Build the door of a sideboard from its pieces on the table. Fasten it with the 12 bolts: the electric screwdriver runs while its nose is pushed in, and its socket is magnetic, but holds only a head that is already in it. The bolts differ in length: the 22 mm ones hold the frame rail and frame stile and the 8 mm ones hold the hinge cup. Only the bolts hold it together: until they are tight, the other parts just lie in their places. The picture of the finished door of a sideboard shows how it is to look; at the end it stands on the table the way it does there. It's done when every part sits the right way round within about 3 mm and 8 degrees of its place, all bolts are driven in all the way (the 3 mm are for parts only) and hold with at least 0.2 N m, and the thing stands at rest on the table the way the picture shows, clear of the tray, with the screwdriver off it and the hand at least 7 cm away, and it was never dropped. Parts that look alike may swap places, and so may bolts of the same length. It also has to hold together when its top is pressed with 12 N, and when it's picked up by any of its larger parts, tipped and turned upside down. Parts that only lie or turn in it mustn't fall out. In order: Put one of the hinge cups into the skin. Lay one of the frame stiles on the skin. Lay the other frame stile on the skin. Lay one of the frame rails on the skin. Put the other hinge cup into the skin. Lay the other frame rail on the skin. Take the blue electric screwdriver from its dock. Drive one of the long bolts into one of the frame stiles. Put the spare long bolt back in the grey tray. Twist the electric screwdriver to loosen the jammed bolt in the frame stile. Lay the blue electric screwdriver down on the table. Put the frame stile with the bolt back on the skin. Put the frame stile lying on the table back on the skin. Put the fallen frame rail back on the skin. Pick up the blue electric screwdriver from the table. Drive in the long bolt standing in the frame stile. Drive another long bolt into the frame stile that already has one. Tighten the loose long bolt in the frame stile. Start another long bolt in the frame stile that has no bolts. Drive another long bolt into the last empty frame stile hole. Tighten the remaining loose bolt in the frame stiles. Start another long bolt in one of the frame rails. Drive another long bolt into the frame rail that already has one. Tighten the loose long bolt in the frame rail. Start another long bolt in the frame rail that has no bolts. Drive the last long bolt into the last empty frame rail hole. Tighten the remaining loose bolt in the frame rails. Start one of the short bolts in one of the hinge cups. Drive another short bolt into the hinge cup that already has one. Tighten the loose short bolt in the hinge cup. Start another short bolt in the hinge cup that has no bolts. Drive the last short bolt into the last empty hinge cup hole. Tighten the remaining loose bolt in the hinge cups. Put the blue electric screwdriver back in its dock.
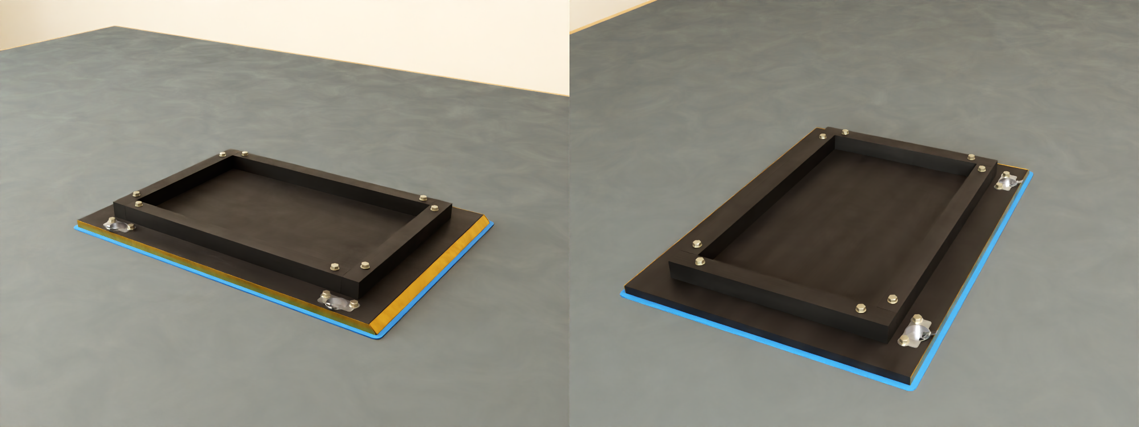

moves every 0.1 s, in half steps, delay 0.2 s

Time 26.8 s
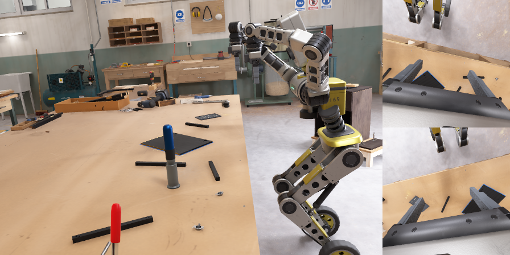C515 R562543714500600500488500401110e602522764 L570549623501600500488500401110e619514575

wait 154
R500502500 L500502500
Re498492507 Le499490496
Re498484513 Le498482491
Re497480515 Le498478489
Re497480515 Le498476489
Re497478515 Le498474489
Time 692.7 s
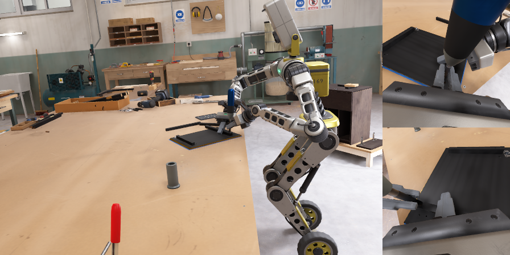C515 R529621678454558433417500556000e574572782 L541612674437549560572507569018e624600590

L498504501499514498500
L500506503496536498500
L500506503496550498500e419386428
L499506498497550497500
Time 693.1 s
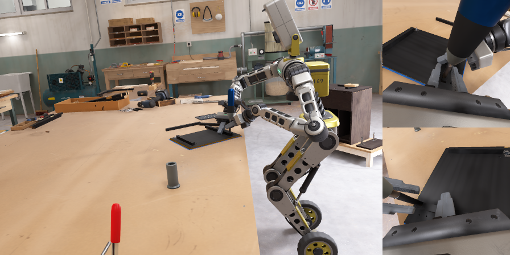C515 R529621678454558433417499556000e574572782 L542612674440550562574508566026e623598588

L496506493496548495500
L496506495496552495500
L499504498497556497500
L503502503497560497500
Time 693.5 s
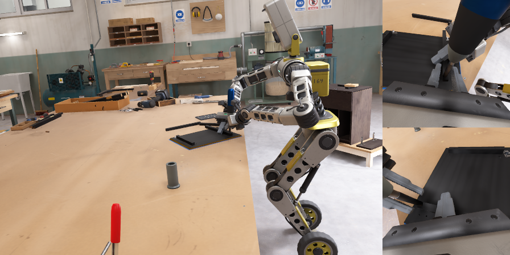C515 R529621678454558433417499556000e574572782 L542613674466553577593508536026e608579577

L504500502497562497500
L504500502497562497500
L504502499496562495500
L504502499496562495500
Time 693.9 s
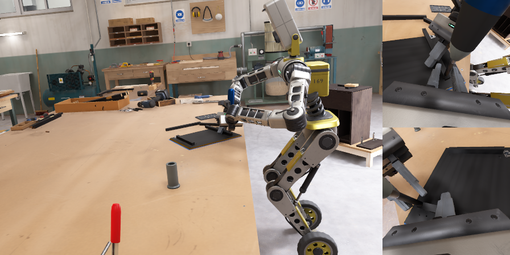C515 R529621678454558433417499556000e574572782 L542613674502555583600506494026e598585584

L503502497495560497500
L503502497495560497500
L502502496495556497500
L500502497497534497500
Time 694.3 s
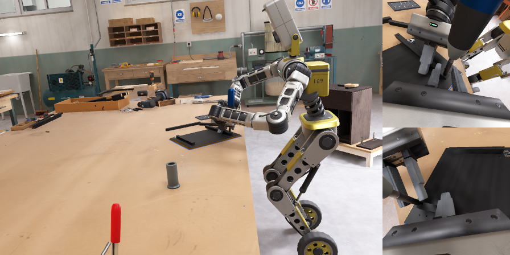C515 R529621678454558433417499556000e574572782 L544613673539556573587504451026e583589595

L499502498499512498500
hold
hold
hold
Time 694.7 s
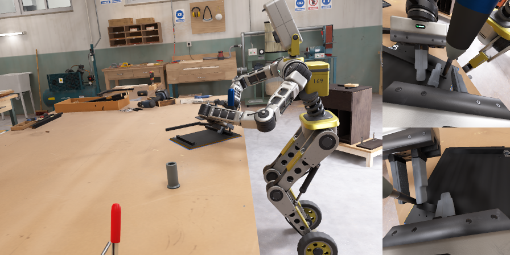C515 R529621678454558433417499556000e574572782 L544612673557557559571501430026e574588604

hold
hold
hold
hold
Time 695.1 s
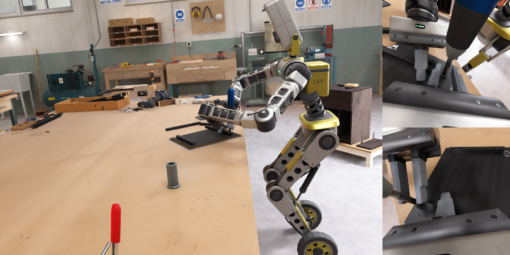C515 R529621678454558433417499556000e574572782 L544612673557557559571501430026e574588604

hold
L497502500500500500492
hold
L498504501498500501500
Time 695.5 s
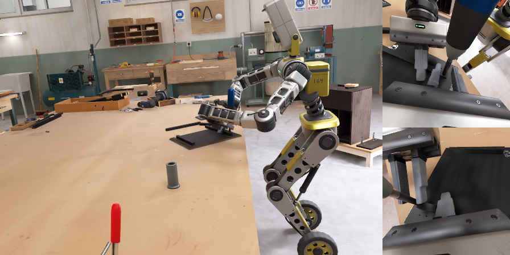C515 R529621678454558433417499556000e574572782 L544612673557557559571501430026e574588604

hold
L500504500497500503482
L499504498
L499504498500500500500
